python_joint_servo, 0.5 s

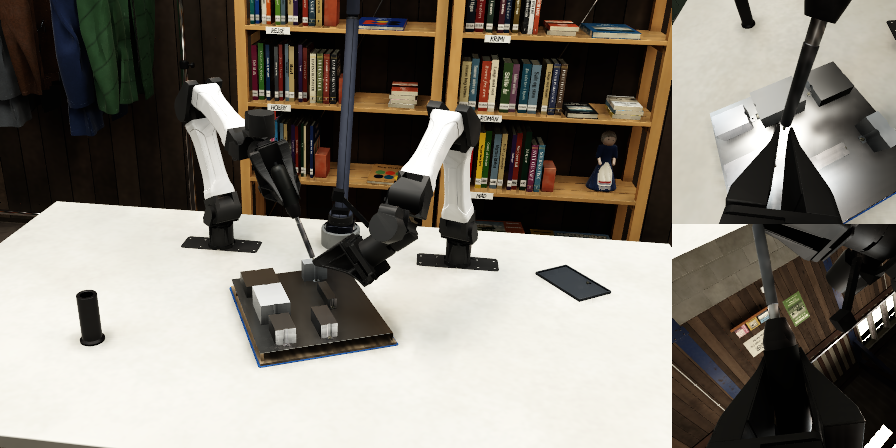R joints 44 -28 140 -23 106 16, 366 -59 263, 89 46 1, -44 85 28, 32. L joints 21 15 106 30 45 111, 398 6 146, 5 -78 -62, -97 11 -23, 10. Camera 1689 208 791, -91 -12 -40, -14 99 2
right.servo_j([0.760, -0.487, 2.439, -0.393, 1.855, 0.278])
right.gripper.move(0.032)
left.servo_j([0.375, 0.262, 1.854, 0.527, 0.784, 1.933])
left.gripper.move(0.010)

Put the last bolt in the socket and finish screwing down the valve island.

right.servo_j([0.698, -0.384, 2.281, -0.232, 1.784, 0.209])
right.gripper.move(0.022)
left.servo_j([0.343, 0.261, 1.854, 0.561, 0.771, 1.889])
